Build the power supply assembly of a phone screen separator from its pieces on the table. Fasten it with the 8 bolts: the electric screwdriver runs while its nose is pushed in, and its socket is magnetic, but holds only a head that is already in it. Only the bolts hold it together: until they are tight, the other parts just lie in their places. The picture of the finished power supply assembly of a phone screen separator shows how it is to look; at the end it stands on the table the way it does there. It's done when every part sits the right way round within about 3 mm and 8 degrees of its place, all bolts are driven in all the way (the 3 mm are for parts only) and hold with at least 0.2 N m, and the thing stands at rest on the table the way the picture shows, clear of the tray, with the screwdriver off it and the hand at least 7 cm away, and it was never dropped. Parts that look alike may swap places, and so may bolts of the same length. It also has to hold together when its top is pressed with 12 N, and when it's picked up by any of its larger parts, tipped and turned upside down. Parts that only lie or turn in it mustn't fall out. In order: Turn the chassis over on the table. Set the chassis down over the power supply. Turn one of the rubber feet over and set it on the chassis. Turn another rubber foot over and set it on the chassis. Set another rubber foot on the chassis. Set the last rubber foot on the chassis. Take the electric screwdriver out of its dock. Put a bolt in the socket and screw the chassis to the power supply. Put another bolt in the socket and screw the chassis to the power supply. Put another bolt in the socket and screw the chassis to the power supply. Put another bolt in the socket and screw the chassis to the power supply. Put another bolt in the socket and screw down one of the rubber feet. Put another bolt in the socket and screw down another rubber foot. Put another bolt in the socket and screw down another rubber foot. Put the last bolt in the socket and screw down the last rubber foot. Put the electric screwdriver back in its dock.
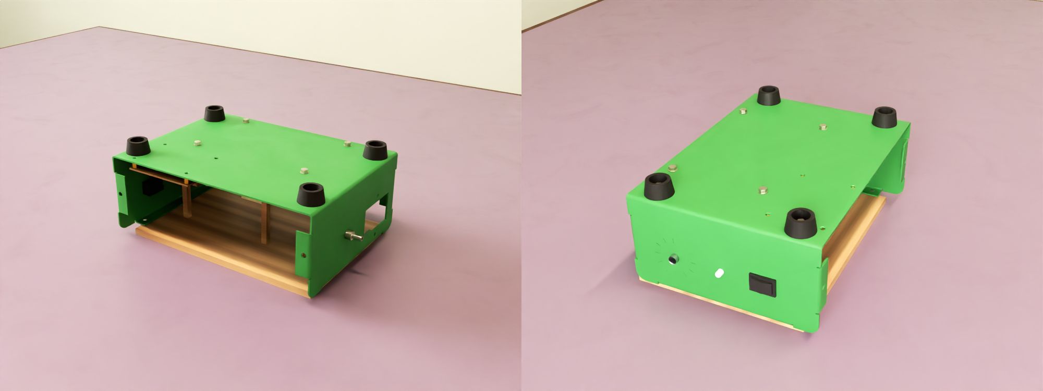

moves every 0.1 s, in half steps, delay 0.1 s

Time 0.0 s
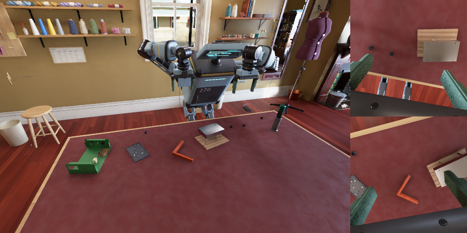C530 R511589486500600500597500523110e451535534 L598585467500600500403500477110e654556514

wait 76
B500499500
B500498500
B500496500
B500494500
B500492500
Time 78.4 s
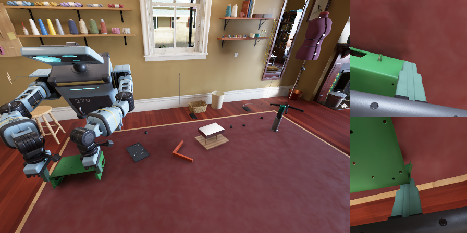C530 R353653368494600498521500402000e300594421 L408653380507600502522501403000e429593451

R514518504 L486516496
R515512506 L486510496
R515508506 L486504499
L486504499
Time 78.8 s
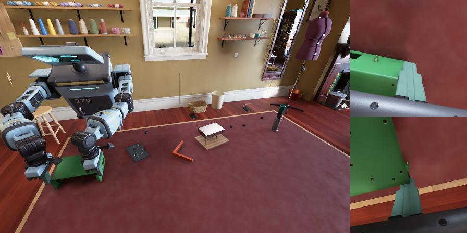C530 R354656367494600498521499402000e302596422 L409656379507600502522500403000e427595451

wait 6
R513506507
R510506506 L488504500
R507506505 L491504500
R504506503 L496504500
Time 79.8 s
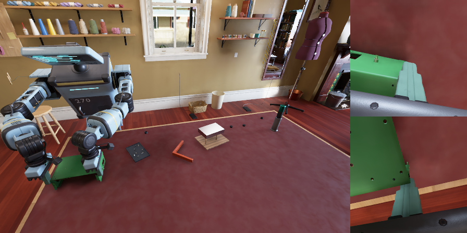C530 R354656367495600498521499402000e301596422 L409656379507600502522500402000e428595451

R499504503 L501502502
R494502501 L505500504
R490498503 L508498507
R490494510 L508494514
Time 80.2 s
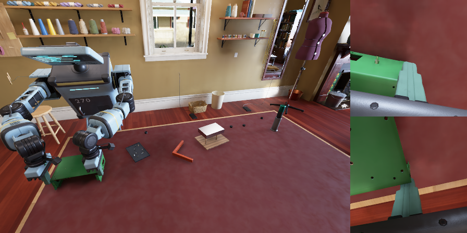C530 R353656368495600498521499402000e299596421 L409656380506600502522500402000e430595452

R489494522 L501494527
R488496536 L495498541
R485500552502500499540 L490500553501500502540
R484504562501500497540 L487502560501500502540
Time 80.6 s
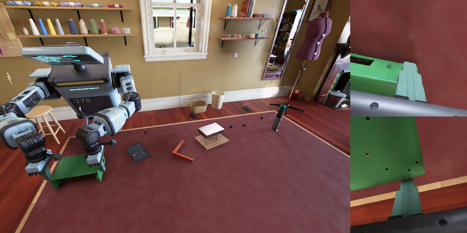C530 R350655373496600498522499402000e292596421 L409655386506600501521500402000e438595454

R487506555501500497540 L490502556501500502540
R492506539502500499540 L493504541501500502540
R495504521503500501540 L496504525501500502540
R498502508502500499540 L497502511501500502540
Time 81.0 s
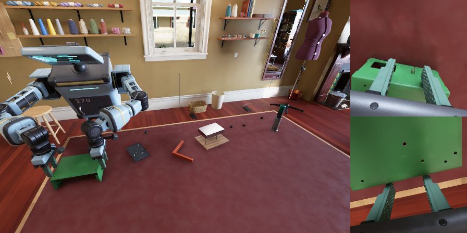C530 R348656384497600498522499402054e282598420 L407656397505600501521500402050e448595459

R499500503500500500540 L499500503501500502540
R500500500500500500535 L500500500500500500538
R500500500
hold
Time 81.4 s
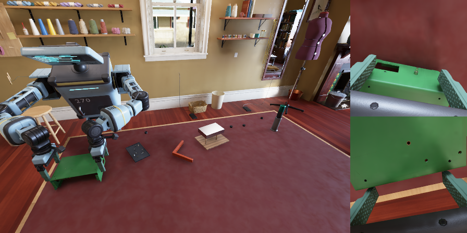C530 R348656384497600499522499402110e281598421 L407656398504600501521500402108e449596460

hold
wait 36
R502504499 L497504499
R504508498 L496508497500498500500
R505510497 L496510497
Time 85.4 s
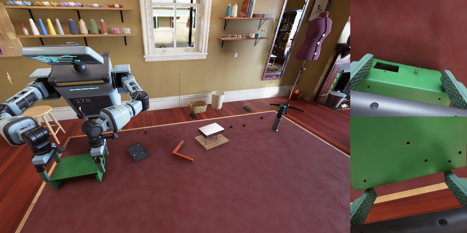C530 R348657384497600499522499402110e281599421 L406657397504600501522500402110e448596460

R507512496501498502500 L495512496501498502500
R505510497 L494510497
R504508498 L495508498
R501504497 L497504499
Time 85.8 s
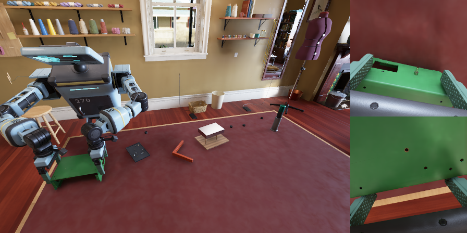C530 R349659384496600499522500403110e283599421 L405659397504600502523501403110e447597459

hold
hold
hold
hold
R500500500
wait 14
R503500501 L497500499
R508500502 L492500498
R513500502 L487500498
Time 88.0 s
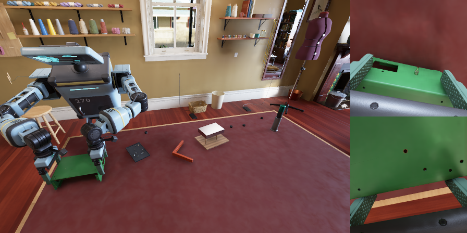C530 R349660383496600499522500403110e284600421 L405659397504600502523501403110e447597459

R518500504 L484500495
R521500505 L479500495
R523500505 L478500494
L477500495
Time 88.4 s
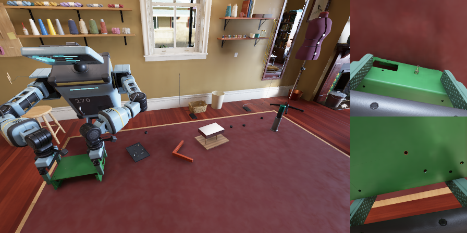C530 R350660383495600499523500403110e285600421 L405659397505600502523501403110e446597459

hold
hold
R526500506
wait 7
R525498504
R523496505 L477496495
R524486507 L476486493
R524472510 L476472493
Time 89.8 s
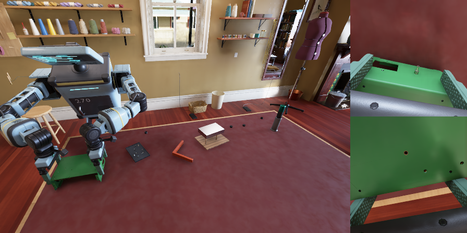C530 R350660383495600499523500403110e285599421 L405659396505600502523501403110e446597458

R525452512 L475454496
R525436512 L477440499
R525428512 L474428498
R524424510 L473422497
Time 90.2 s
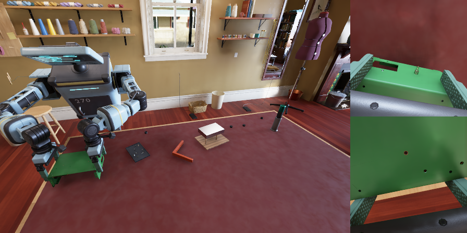C530 R350652383495600499522500402110e284596420 L405652396505600502522501403110e446594458

R523428508 L474428498
R525436509 L474436498
R527450508 L476448497
R525464509 L476464497
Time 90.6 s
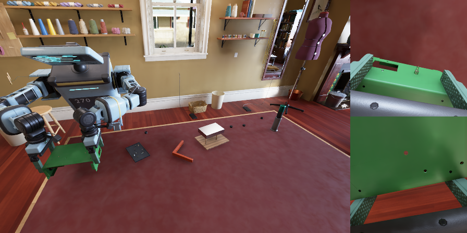C530 R350636383495600499522500403110e285588420 L405636396505600502523501403110e446586458

R524478510 L474478498
R524488510
L474492498
hold
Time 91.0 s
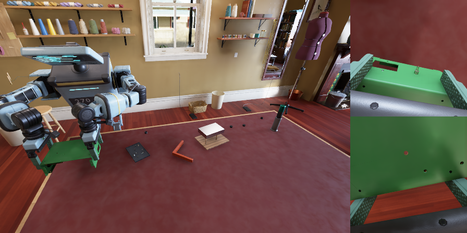C530 R350634383495600499523500403110e285587420 L405633396505600502523501403110e446585458

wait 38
B500501500
B500503500
B500506500
B500508500
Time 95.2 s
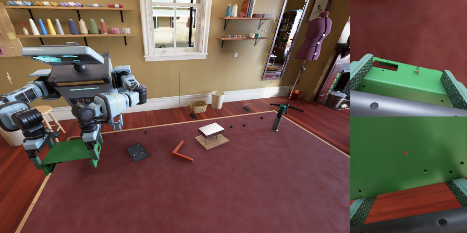C530 R350634383495600499523500403110e285587420 L405633396505600502523501403110e447585458

B500510500
B500512500
B500515500
B500517500
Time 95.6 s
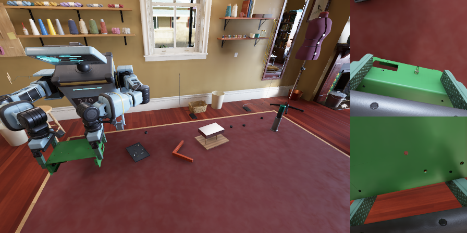C530 R356634384495600499523500403110e291587421 L411633397505600502523501403110e452585459

B500519500
B500521500
B500523500
B500525500
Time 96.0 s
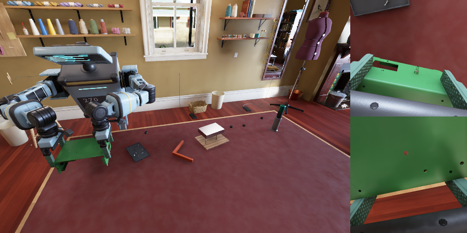C530 R364634386495600499523500403110e298587423 L419633399505600502523501403110e459585461

B500527500
B500529500
B500530500
B500531500
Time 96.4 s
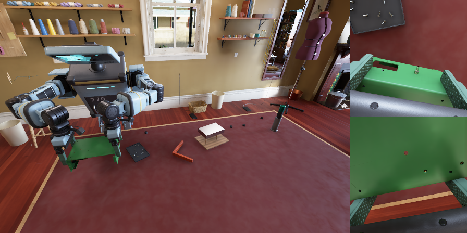C530 R376634389495600499523500403110e309587425 L431633402505600502523501403110e470585464

B500533500
B500534500
B500535500
B500536500
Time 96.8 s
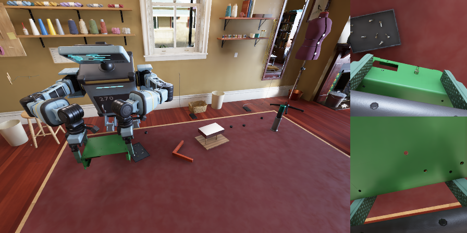C530 R392634393495600499523500403110e327587429 L447633406505600502523501403110e488585468

B500538500
B500538500
B500539500
B500539500
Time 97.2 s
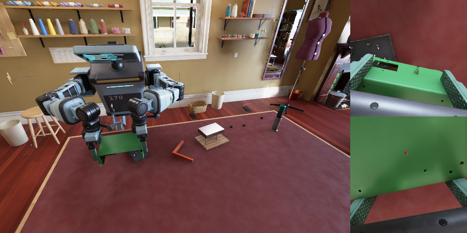C530 R408634397495600499523500403110e343587433 L463633410505600502523501403110e505585472

B500540500
B500540500
B500540500
B500540500
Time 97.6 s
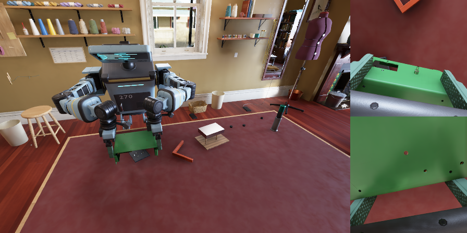C530 R423634400495600499523500403110e356587436 L478633413505600502523501403110e517585475

B500539500
B500539500
B500539500
B500538500
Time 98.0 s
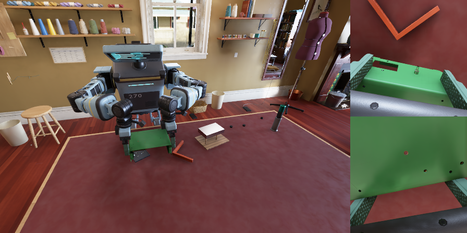C530 R442634405495600499523500403110e378587441 L497633418505600502523501403110e539585480

B500537500
B500536500
B500535500
B500534500
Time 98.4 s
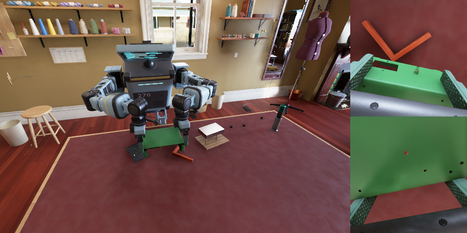C530 R456634408495600499523500403110e389587444 L511633421505600502523501403110e551585482

B500532500
B500531500
B500530500
B500528500
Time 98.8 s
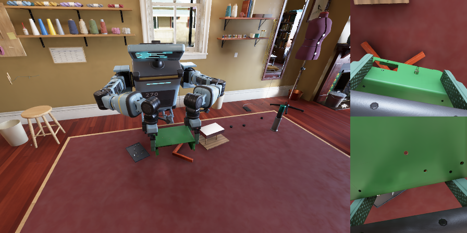C530 R471634411495600499523500403110e407587448 L527633425505600502523501403110e568585487

B500527500
B500524500
B500522500
B500521500
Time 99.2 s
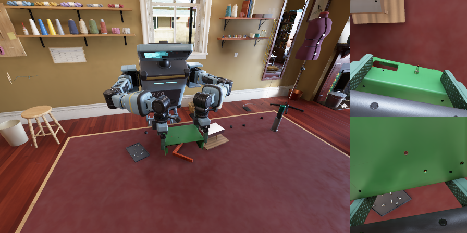C530 R482634414495600499523500403110e417587451 L537633427505600502523501403110e578585489

B500519500
B501516500
B501513500
B500512500
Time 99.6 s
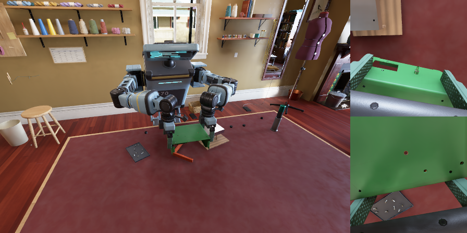C530 R489634415495600499523500403110e425587452 L545633429505600502523501403110e586585490

B499510500
B500507500
B500504500
B500502500
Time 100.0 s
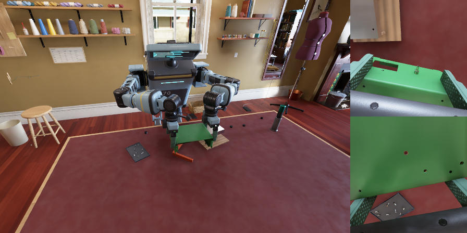C530 R493633416495600499523500403110e427587453 L548633430505600502523501403110e588585491

hold
hold
hold
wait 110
R529492511 L479494503497498504500
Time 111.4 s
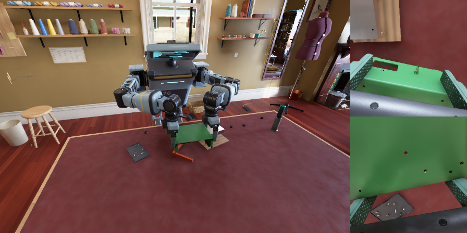C530 R493634416495600499523500403110e428587453 L548633429505600502523501403110e589585491

R536492516500498496500 L485494510
R546494525500496496500 L495494521497496504500
R558496534501496497500 L506496531499494503500
R571494541501494497500 L518496540499494503500
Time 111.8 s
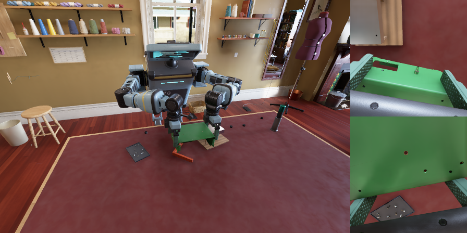C530 R497634419495600499526500403110e431587453 L552633434505600502526501403110e595585495

R580492545501492497500 L527494549497492504500
R583492548500492496500 L529494553497490504500
R583494550502492495500 L532494553497490504500
R583494550502492495500 L531492552497492504500
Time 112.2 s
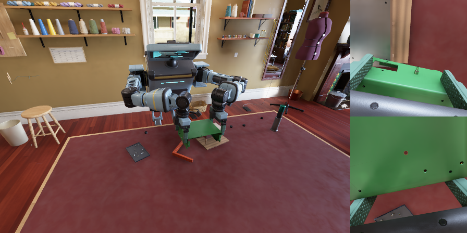C530 R508633426495600498532500405110e438587454 L562634444505600502532501405110e605586502

R583494550501492497500 L532490551499492503500
R584494552501492497500 L535490551499492503500
R584494552501492497500 L535490551497492504500
R582494553502492495500 L533492552497492504500
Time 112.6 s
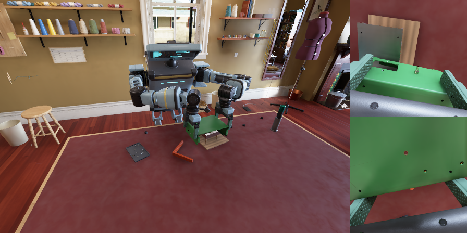C530 R522633434495600498539501408110e449586456 L574633456505600503539501408110e616586514

R582496553502492495500 L531494552499492503500
R578498551501492497500 L525498546498492501500
R571498546501494497500 L521500539498494501500
R558496539 L511500524497496504500
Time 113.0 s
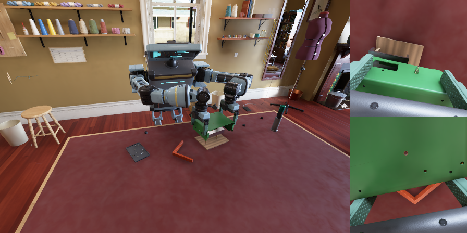C530 R535634443495600498546501411110e463586461 L585633469505600503546501411110e626587531

R544496530502500495500 L499498510
R533496523 L488498502
R527496520
hold
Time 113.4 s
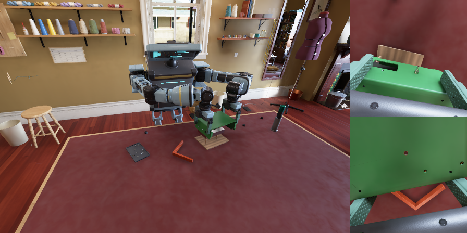C530 R538634445495600498547501412110e466586462 L588634472504600503548501412110e628588534

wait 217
R523496517 L480496493
R523502517 L480502493
R524510519 L480512493
R524520519 L483520494e498500492
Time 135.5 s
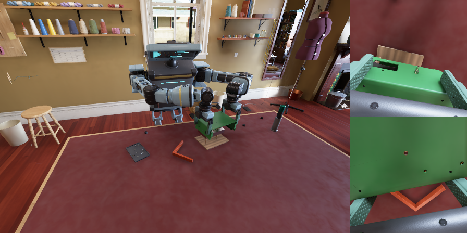C530 R539636445495600498547501412110e466586462 L588635472504600503547501412110e628588534

R524530519 L483530494
R523536517 L481536494
R523536517 L480540493
R523542517 L481544494
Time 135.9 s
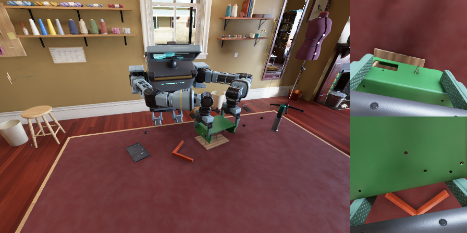C530 R539643445495600498547501412110e466591462 L589643472504600503548501412110e628589535

R523540517 L483542494
R520538516 L482538492
R518530515 L483530494
R515524515 L485522494
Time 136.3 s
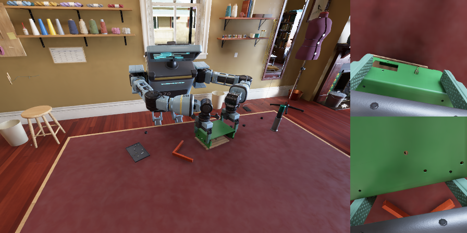C530 R539653445495600498547501412110e467596463 L589653472504600503547501412110e628593535

R512516514 L488516495
R510510510 L489510497
R511506508501502497500 L489504497
R511502508 L489502497
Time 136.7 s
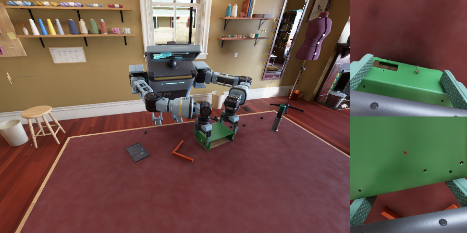C530 R539657445496600498547501412110e466599463 L589657472504600503547501412110e628595536

R511500508 L489500497
R512498509 L491500496
R512498509
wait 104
R512496509 L489498497
L490496499
R510494510 L490494499
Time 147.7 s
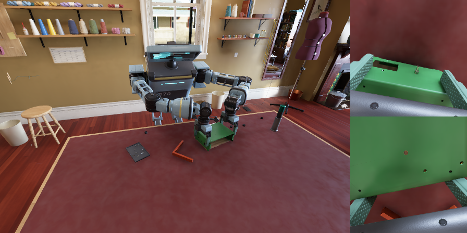C530 R539658445496600498547500412110e466599463 L589657472504600503547501412110e628595536

R509492511 L488494500
R507492512 L484494500
R505494513 L485494502
R506496515 L485496502
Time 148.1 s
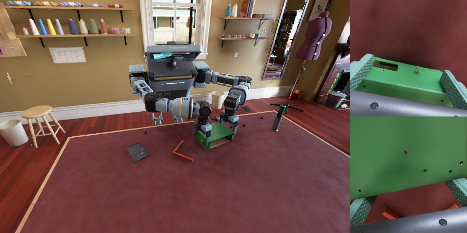C530 R539657446496600498547500412110e466599463 L589657473504600503547501412110e628595536

R508496514 L486498503
R509498511 L487498501
L487498498
R509500509 L489498497
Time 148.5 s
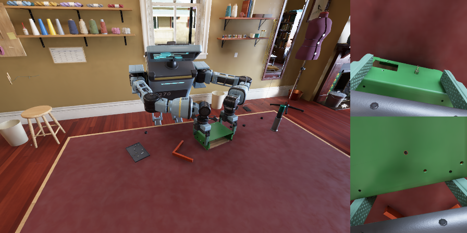C530 R538658447496600498547501412110e465599462 L588657474504600503547501412110e628595536

L489500497
R510500510
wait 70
R509500509 L490500499
R507500508 L493500499
R506500506 L496500500
R502500504 L499500503
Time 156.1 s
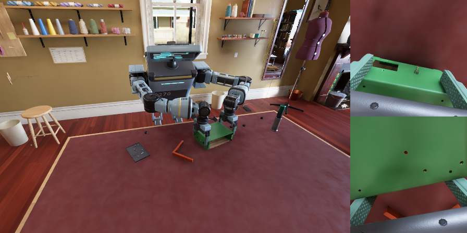C530 R538658447496600498547500412110e464599462 L588657474503600502547501412110e629596537

R499500503
R498500501 L502500504
L503500501
hold
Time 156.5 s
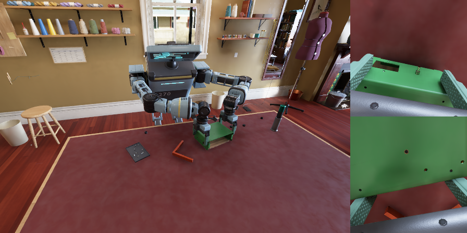C530 R538658447497600499546500411110e464599462 L588657474503600502547501411110e629596537

hold
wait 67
L501500502
R499500498 L504500503
R496496497 L505498504
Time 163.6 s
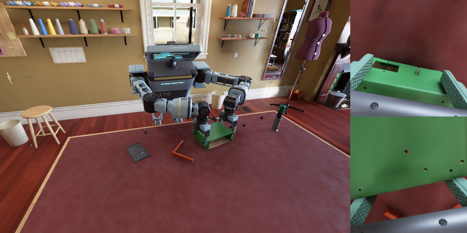C530 R538658447497600499546500411110e464599462 L588657474503600502547501411110e629595538

R494492497 L505492504
R492480498 L506478503
R490466499 L507462505
R491446496 L506450503
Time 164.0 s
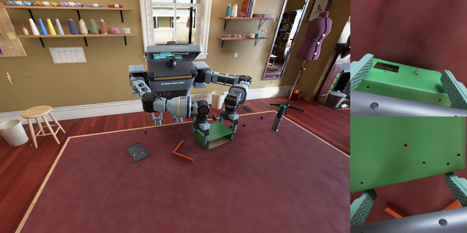C530 R536654447497600499546500411110e462598461 L590654475503600502547501412110e629595539

R494430494 L504448503
R498422496 L504456503
R499426498 L503470501
R498446501 L502484499
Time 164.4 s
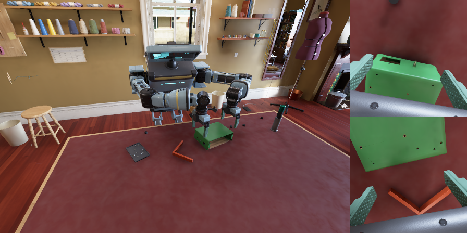C530 R535639446497600499546500411110e461591460 L591643476503600502547500412110e630591540

R498466501
R499482498
R499494498
hold
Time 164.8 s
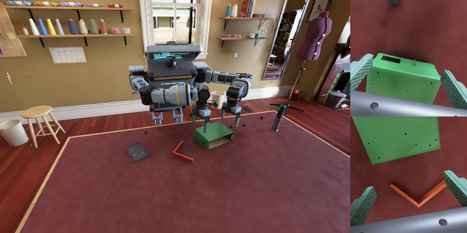C530 R535632446497600499546500411110e461586460 L591642476503600502547501411110e630591540

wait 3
B500503500
B500508500
B499515500
B499520500
